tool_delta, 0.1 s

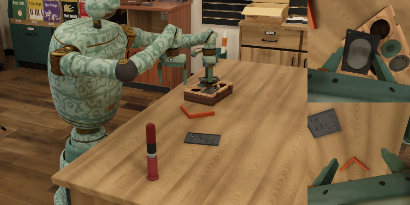R 63 628 1793, 1 100 1, -96 0 27, 100. L 258 716 2086, 0 100 0, -8 0 100, 68. Base. Camera 855, -1 38 93, 100 3 0

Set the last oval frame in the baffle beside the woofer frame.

R500500500 L476529501500500472487 B500500500
